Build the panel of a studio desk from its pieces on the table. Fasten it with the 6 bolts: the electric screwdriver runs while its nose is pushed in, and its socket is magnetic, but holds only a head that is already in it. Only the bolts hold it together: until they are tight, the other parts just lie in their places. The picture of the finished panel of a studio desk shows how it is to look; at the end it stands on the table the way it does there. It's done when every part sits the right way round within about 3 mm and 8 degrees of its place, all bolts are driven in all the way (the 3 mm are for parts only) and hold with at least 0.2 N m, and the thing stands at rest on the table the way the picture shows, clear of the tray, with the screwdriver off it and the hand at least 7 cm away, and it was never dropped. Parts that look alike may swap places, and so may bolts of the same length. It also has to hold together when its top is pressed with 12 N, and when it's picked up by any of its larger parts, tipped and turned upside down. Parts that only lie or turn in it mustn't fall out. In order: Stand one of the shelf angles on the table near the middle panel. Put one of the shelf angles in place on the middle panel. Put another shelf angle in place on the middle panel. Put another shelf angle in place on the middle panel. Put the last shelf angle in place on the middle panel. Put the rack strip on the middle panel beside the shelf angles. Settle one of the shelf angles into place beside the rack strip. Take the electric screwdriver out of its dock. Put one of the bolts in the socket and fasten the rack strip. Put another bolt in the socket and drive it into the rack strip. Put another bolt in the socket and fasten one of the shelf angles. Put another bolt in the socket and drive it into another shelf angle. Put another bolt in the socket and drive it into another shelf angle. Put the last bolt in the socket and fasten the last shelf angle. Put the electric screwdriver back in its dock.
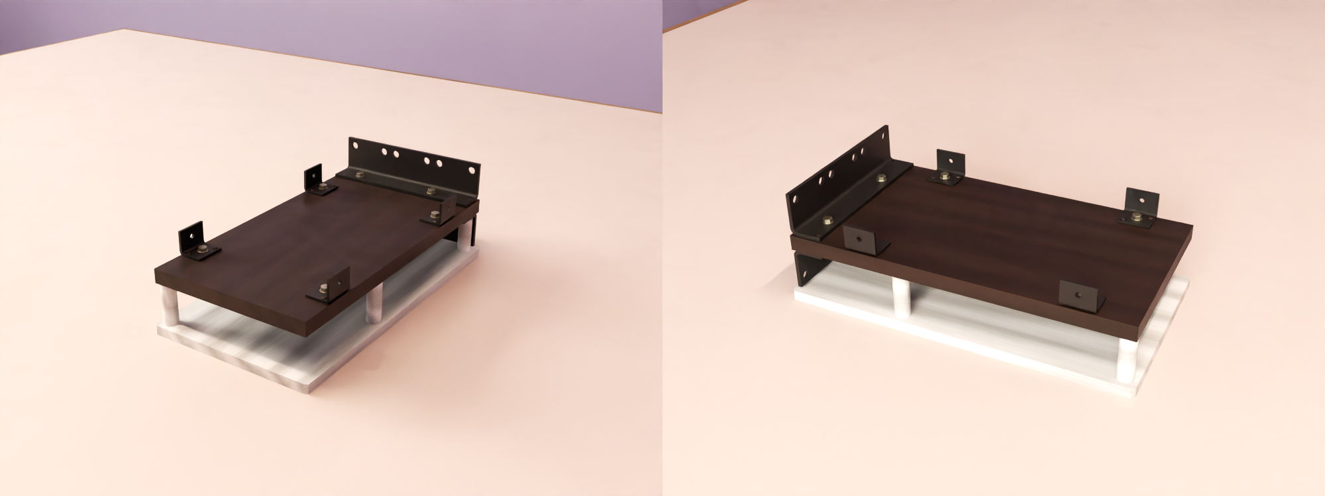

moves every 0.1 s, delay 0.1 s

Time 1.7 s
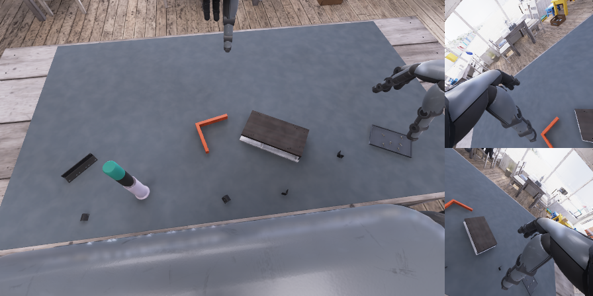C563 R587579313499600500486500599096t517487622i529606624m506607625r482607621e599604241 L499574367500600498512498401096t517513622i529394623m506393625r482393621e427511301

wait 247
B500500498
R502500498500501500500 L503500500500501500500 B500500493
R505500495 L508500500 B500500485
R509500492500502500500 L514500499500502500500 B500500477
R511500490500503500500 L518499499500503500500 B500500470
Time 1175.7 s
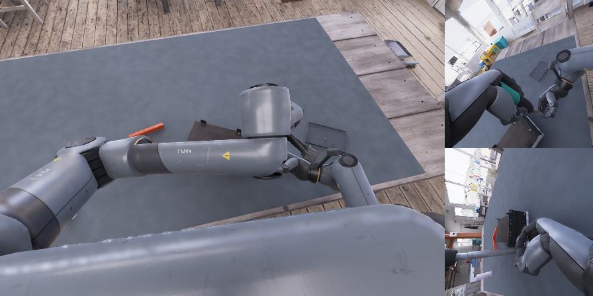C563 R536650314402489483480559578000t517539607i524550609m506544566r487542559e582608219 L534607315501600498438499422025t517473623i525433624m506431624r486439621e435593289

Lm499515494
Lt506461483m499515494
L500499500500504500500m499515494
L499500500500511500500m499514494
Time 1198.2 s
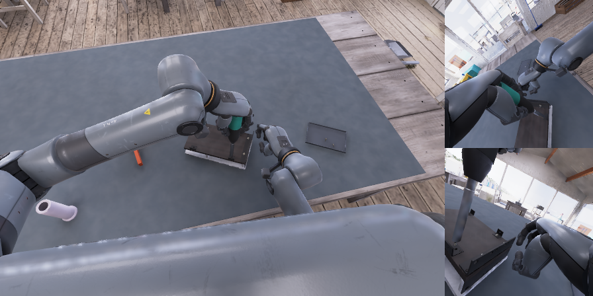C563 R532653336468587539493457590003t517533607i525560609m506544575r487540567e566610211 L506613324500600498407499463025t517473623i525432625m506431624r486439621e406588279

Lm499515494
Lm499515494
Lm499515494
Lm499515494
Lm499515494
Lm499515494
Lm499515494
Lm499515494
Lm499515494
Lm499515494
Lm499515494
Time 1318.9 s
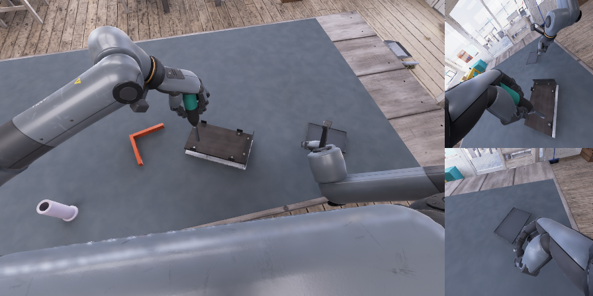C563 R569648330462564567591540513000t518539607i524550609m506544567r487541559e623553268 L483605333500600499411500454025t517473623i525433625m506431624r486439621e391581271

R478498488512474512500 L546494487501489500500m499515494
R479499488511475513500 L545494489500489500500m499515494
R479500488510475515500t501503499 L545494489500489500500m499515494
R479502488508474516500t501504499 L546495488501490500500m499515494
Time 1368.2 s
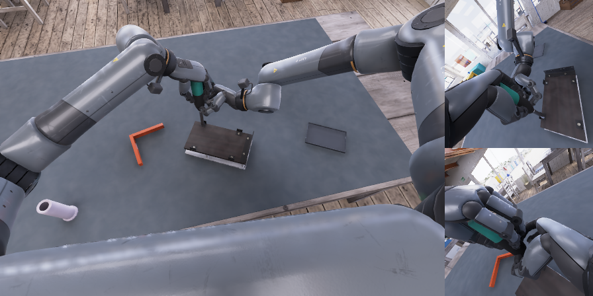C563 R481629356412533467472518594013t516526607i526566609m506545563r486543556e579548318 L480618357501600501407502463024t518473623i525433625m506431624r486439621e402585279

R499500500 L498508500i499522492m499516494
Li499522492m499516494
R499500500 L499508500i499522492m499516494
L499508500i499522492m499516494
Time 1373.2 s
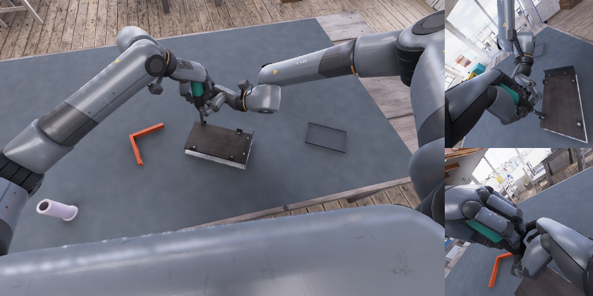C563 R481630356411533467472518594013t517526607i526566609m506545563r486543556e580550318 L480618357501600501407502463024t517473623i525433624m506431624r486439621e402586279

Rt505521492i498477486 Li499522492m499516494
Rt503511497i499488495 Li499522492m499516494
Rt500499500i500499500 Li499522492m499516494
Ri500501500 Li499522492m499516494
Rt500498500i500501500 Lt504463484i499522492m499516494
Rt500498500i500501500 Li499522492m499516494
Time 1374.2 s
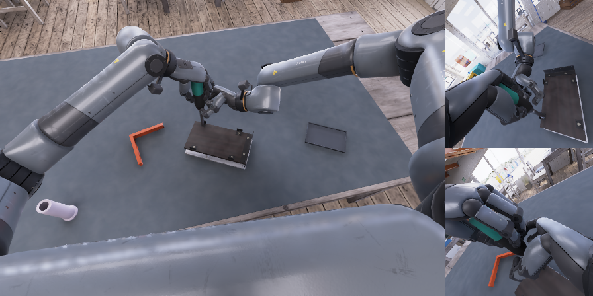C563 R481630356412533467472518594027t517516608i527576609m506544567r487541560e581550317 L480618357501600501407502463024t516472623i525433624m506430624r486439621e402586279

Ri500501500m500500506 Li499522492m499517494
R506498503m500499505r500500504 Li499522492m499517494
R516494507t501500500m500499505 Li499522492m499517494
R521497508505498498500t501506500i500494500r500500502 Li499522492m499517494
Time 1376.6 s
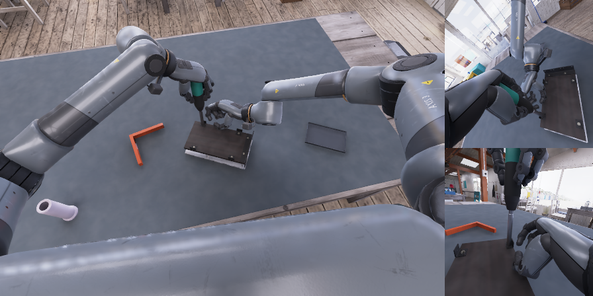C563 R491656357438577485442468575002t518533608i525560609m506544575r487540566e582565314 L480618357501600501407502463024t517473623i525433624m506430624r486439621e402586279

Li499522492m499517494
Li499522492m499517494
Li499522492m499517494
Li499522492m499517494
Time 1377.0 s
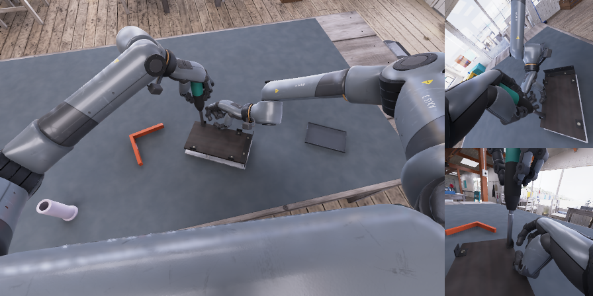C563 R491656357438577485442468575002t518533607i525560609m506544575r487540566e582565314 L480618357501600501407502463024t517473623i525433624m506430624r486439621e402586279

Li499522492m499517494
Li499522492m499517494
Li499522492m499517494
Rt498499500 Li499522492m499517494
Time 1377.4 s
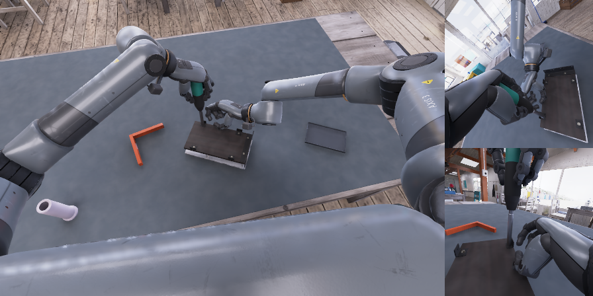C563 R491656357438577485442468575002t518533607i525560609m506544575r487540566e582565314 L480618357501600501407502463024t517473623i525433624m506430624r486439621e402586279

R499503501 Li499522492m499517494
Rt498498500 Li499522492m499517494
Li499522492m499517494
Li499522492m499517494
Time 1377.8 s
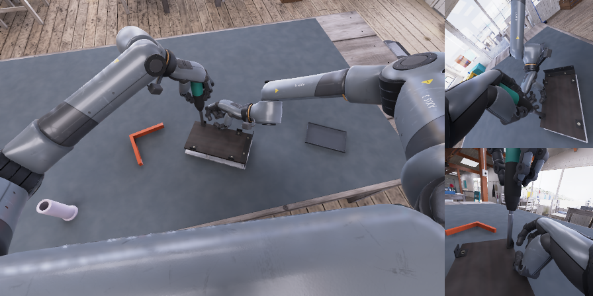C563 R491655357438577485442468575003t517532607i525560609m506544575r487540566e582565314 L480618357501600502407502463024t517473623i525433624m506430624r486439621e402586279

Li499522492m499517494
Li499522492m499517494
Li499522492m499517494
Rt499500501 Li499522492m499517494
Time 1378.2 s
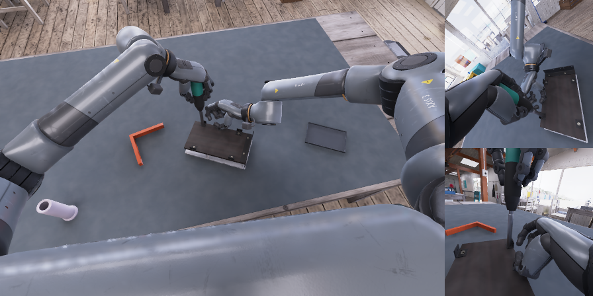C563 R491655357438577485442468575003t517532607i525560609m506544575r487540566e582565314 L480618357501600502407502463024t517473623i525433624m506430624r486439621e402586279

Li499522492m499517494
Li499522492m499517494
R500503500 Li499522492m499517494
Li499522492m499517494
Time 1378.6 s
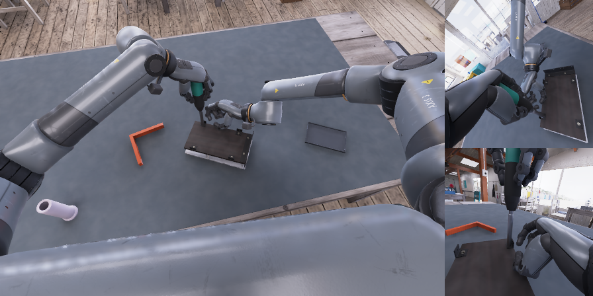C563 R491655357438577485442468575003t517533608i525560609m506544575r487540566e582565314 L480618357501600502407502463024t517473623i525433624m506430624r486439621e402586279

Li499522492m499517494
Li499522492m499517494
Li499522492m499517494
Li499522492m499517494
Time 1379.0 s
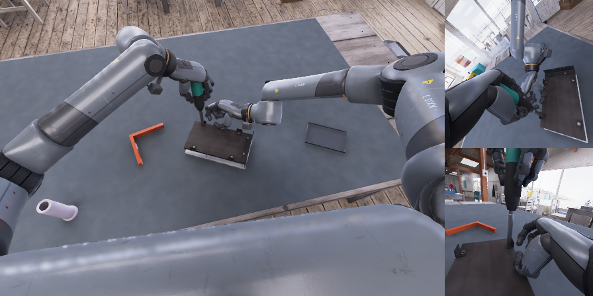C563 R491655357438577485442468575003t517533608i525560609m506544575r487540566e582565314 L480618357501600501407502463024t517473623i525433624m506430624r486439621e402586279

Li499522492m499517494
Li499522492m499517494
Li499522492m499517494
Li499522492m499517494
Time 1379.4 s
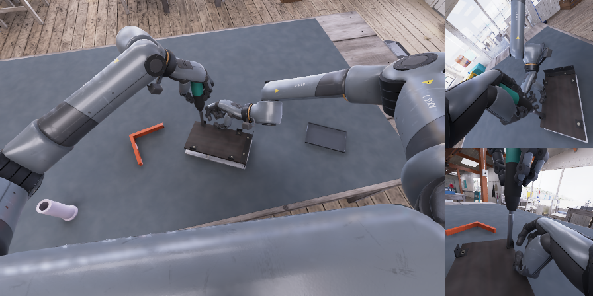C563 R491655357438577485442468575003t517533608i525560609m506544575r487540566e582565314 L480618357501600501407502463024t517473623i525433624m506430624r486439621e402586279

Li499522492m499517494
Li499522492m499517494
Li499522492m499517494
Li499522492m499517494
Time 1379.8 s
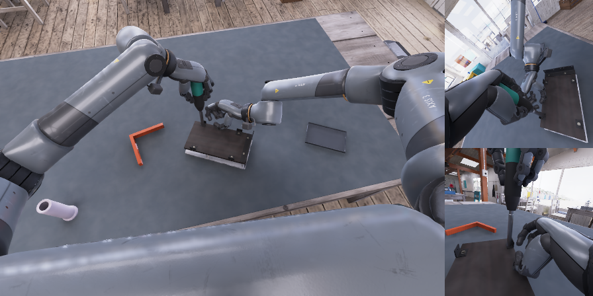C563 R491655357438577485442468575003t517533608i525560609m506544575r487540566e582565314 L480618357501600501407502463024t517473623i525433624m506430624r486439621e402586279

Li499522492m499517494
Rt500499500 Li499522492m499517494
Li499522492m499517494
Li499522492m499517494
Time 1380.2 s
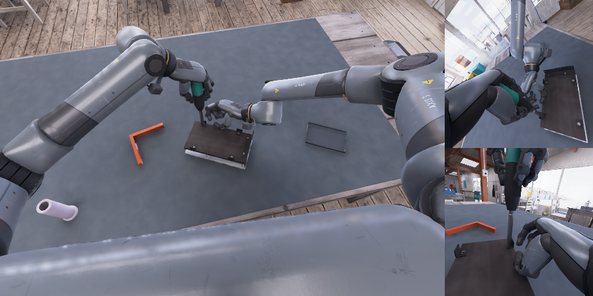C563 R491655357438577485442468575003t517533608i525560609m506544575r487540566e582565313 L480618357501600501407502463024t517473623i525433624m506430624r486439621e402586279

Li499522492m499517494
Li499522492m499517494
L499506500i499522492m499517494
L499504500i499522492m499517494
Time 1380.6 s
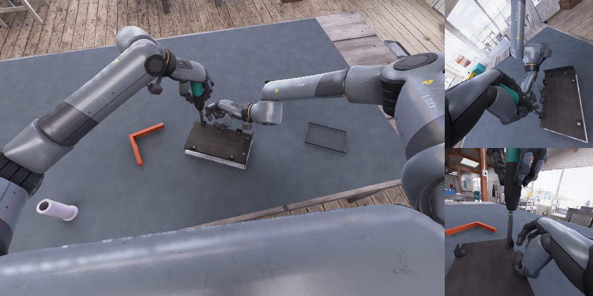C563 R491655357438577485442468575003t518533608i525560609m506544575r487540566e582565313 L480618357501600501407502463024t517473623i525433624m506430624r486439621e402586279

L499500500i499522492m499517494
Rt499499500 L499497500i499522492m499517494
L499496500i499522492m499517494
R500503500 L499493500i499522492m499517493
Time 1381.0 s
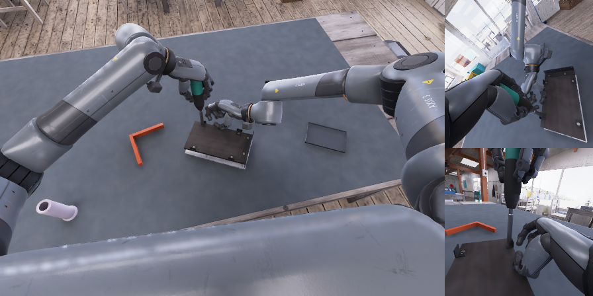C563 R491655357438577485442468575003t518532607i525560609m506544575r487540566e582564313 L480617357501600501407501463024t517473623i525433625m506430624r486439621e402586279

L500486500i499522492m499517493
Rt498499500 L500476500i499522492m499517493
R500499499 L495471498i499522492m499517493
R500489499 L482471493i499522492m499517493
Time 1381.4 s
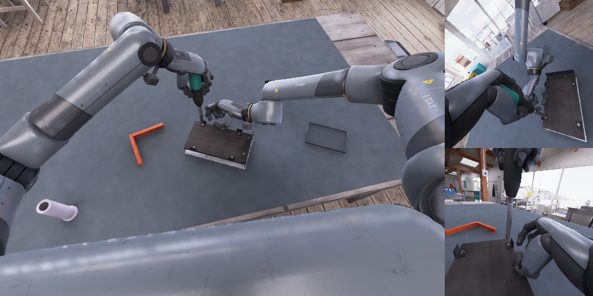C563 R491655357438577485442468575003t517532607i525560609m506544575r487540566e583564313 L479608356501600501407501463024t517473623i525433625m506430624r486439621e401583280

R501479499 L468475489i499522492m499517493
R504473498t501501500 L458479486i499522492m499517493
R512475496 L454482485i499522492m499517493
R528480494 L454484486i499522492m499517493
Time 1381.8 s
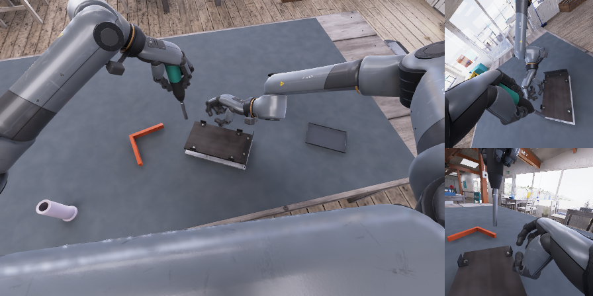C563 R494645356438577486442468575003t517532607i525560609m506544575r487540566e589556312 L463599351501600501407502463024t517473623i525433624m506430624r486439621e391578272

R541485492 L455485486i499522492m499517493
R546486492 L455485484i499522492m499517493
R547487491 L454485482i499522492m499517493
R545487491 L456487478500500501500i499522492m499517493
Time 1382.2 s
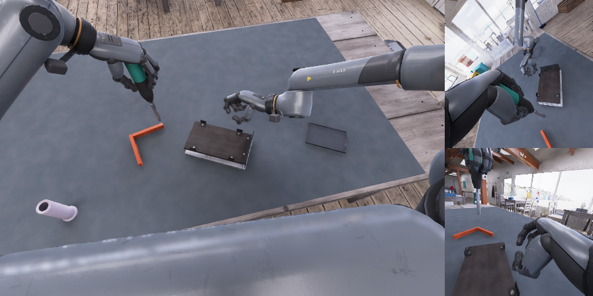C563 R512639352438577486443468575003t517532607i525560609m506544575r487540566e600547305 L443592344501600501407502463024t517473623i525433624m506430624r486439621e381573259

R544487491 L457489476i499522492m499517493
R545487491 L456491476499500501500i499522492m499517493
R545487491 L457493475i499522492m499517493
R546488492 L458495473i499522492m499517493
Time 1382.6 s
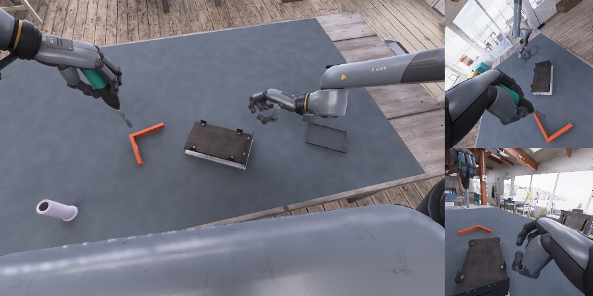C563 R532633349438577486443468575003t517532607i525560609m506544575r487540566e609538296 L424588334500600501407501463024t517473623i525433624m506430624r486439621e376569244

R545488492 L459496470i499522492m499517493
R545487492 L459497468i499522492m499517493
R545487491 L460499466i499522492m499517493
R544487491 L463501465499500501500i499522492m499517493
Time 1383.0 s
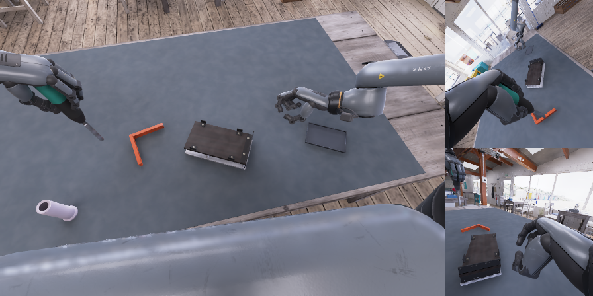C563 R550628345438577486442468575003t517532607i525560609m506544575r487540566e614533289 L409587323500600502407501463024t517473623i525433624m506430624r486439621e374568232

R542489492 L466503463i499522492m499517493
R537491493 L468506461i499522492m499517493
R528493495 L469508460i499522492m499517493
R513497497 L471509460i499522492m499517493
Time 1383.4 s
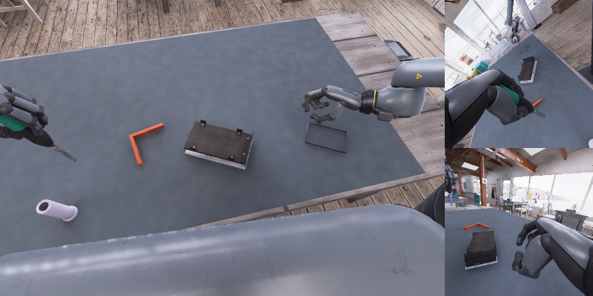C563 R568623342438577486442468575003t517532607i525560609m506544575r487540566e618529279 L392590304500600502407501463024t517473623i525433624m506430624r486439621e379573213

R503500499 L472510460i499522492m499517493
L471510460i499522492m499517493e511496467
L473510460499500501500i499522492m499517493e509486466
L476510464i499522492m499517493e508483470
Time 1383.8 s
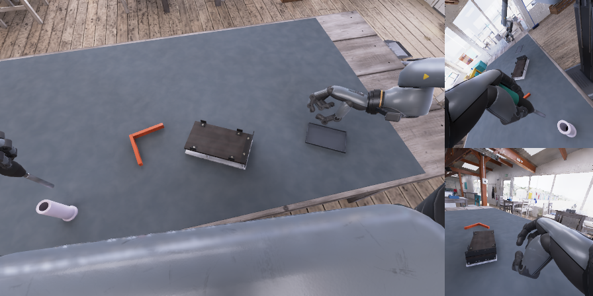C563 R569623342438577485442468575003t517532607i525560609m506544575r487540566e619529278 L380594287499600501407500463024t517473623i525433624m506430624r486439621e384573199

L480511472i499522492m499517493
L489515485i499522492m499517493
R500500501 L496515495i499522492m499517493e503500495
L499509499i499522492m499517493
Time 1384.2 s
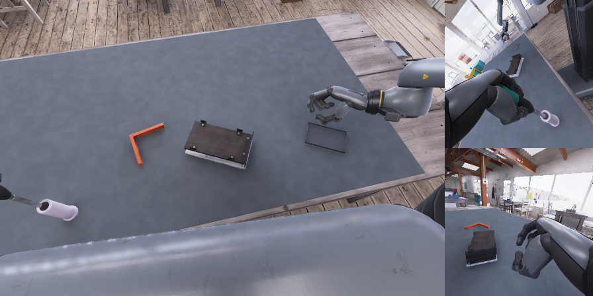C563 R569623342438577485442468575003t517532607i525560609m506544575r487540566e618529279 L375600279499600501407500463024t517473623i525433624m506430624r486439621e387572193

Li499522492m499517493
Li499522492m499517493
Li499522492m499517493
Li499522492m499517493
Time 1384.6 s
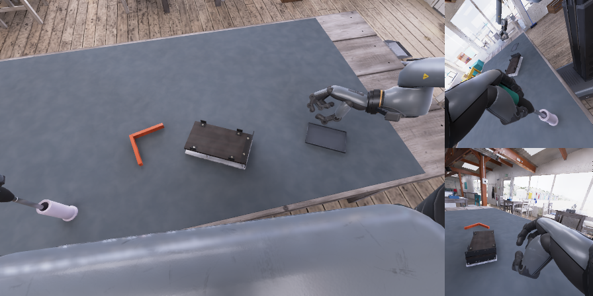C563 R569623342438577485442468575003t517532607i525560609m506544575r487540566e618529279 L374601279499600501407499463024t517473623i525433624m506430624r486439621e387571193

Li499522492m499517493
Li499522492m499517493
Li499522492m499517493
Li499522492m499517493
Li499522492m499517493
Li499522492m499517493
Li499522492m499517493
Li499522492m499517493
Lm499517493
Lm499517493
Li499521492m499517493
Lm499517493
Lm499517493
Lm499517493
Lm499517493
Lm499517493
Lm499517493
Lm499517493
Li499521492m499517493
Li499521492m499517493
Li499521492m499517493
Li499521492m499517493
Li499521492m499517493
Li499521492m499517493
Li499521492m499517493
Li499521492m499517493
Li499521492m499517493
Li499521492m499517493
Li499521492m499517493
Li499521492m499517493
Li499521492m499517493
Li499521492m499517493
Li499521492m499517493
Li499521492m499517493
Li499521492m499517493
L501498500i499521492m499517493
L502497501i499521492m499517493
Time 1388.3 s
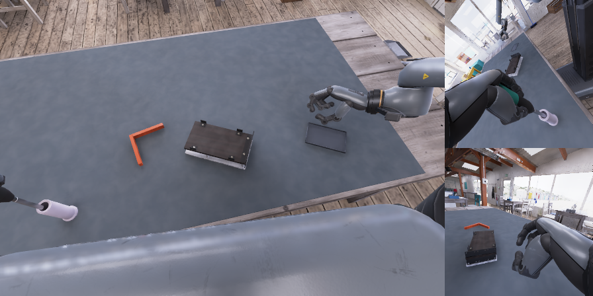C563 R569623342438577485442468575003t517532607i525560609m506544575r487540566e618529279 L375601279499600501407499463024t517473623i525434624m506430624r486439621e387571193

L503495502i499521492m499517493
L504496500501501500500i499521492m499517493
L503500499i499521492m499517493
L501503500i499521492m499517493
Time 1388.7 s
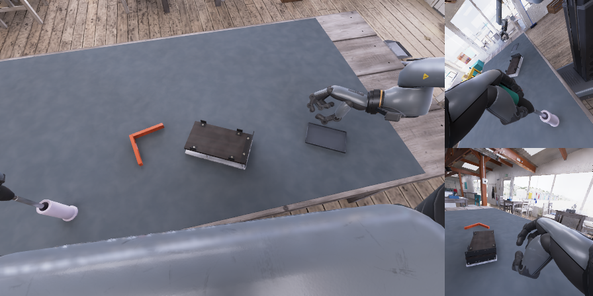C563 R569623342438577485442468575003t517532607i525560609m506544575r487540566e618529278 L376600280499600502407500463024t517473623i525434624m506430624r486439621e387572192

L501504500i499521492m499517493
L501505500i499521492m499517493
L501505500i499521492m499517493
L500504500i499521492m499517493
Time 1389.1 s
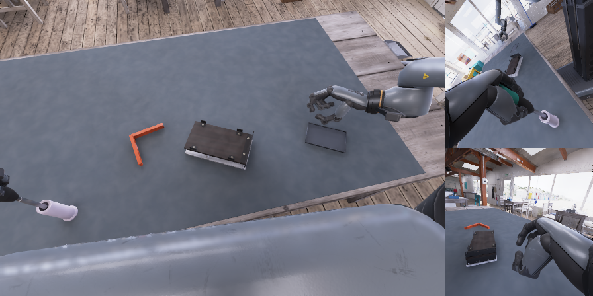C563 R569623342438577485442468575003t517532607i525560609m506544575r487540566e618529278 L376603280499600502407500463024t517473623i525434624m506430624r486439621e388572192

L500504500i499521492m499517493
L500503500i499521492m499517493
Li499521492m499517493
Lm499517493
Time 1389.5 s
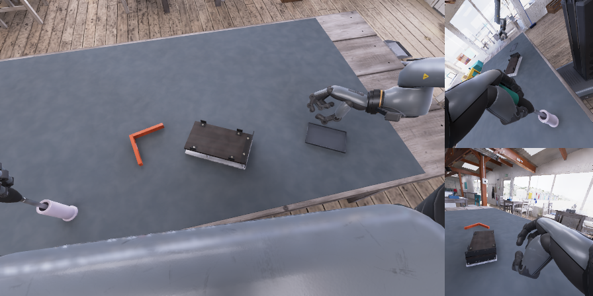C563 R569623342438577485442468575003t517532607i525560609m506544575r487540566e618529279 L376605280499600502407500463024t517473623i525434624m506430624r486439621e388573192

Lm499517493
L501499500m499517493
L501501500m499517493
L500512500m499517493
L500523500500499500500m499517493
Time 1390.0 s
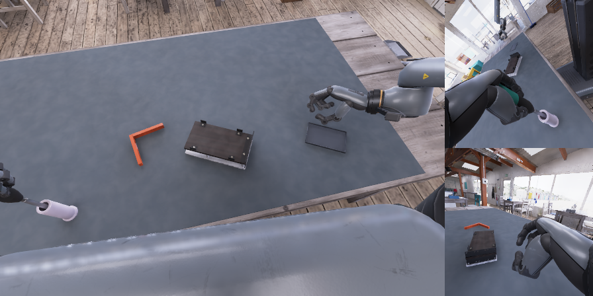C563 R569623342438577485442468575003t517532607i525560609m506544575r487540566e618529279 L376607280499600502407500463024t517473623i525434624m506430624r486439621e388573192

L499529499m499517493
L498529499m499517493
L499527499m499517493
L500523500m499517493
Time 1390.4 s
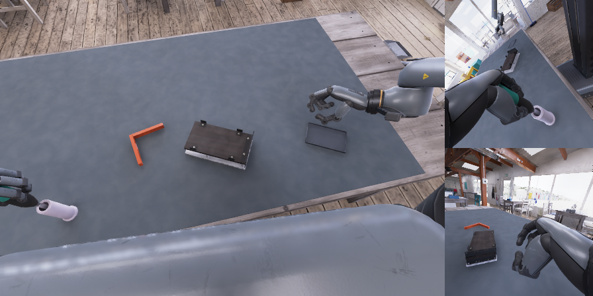C563 R569623342438577485442468575003t517532607i525560609m506544575r487540566e618529279 L375620280499600501407500463024t517473623i525434624m506430624r486439621e390576192

L500512500m499517493
L500502500m499517493
Lm499517493
Lm499517493
Lm499517493
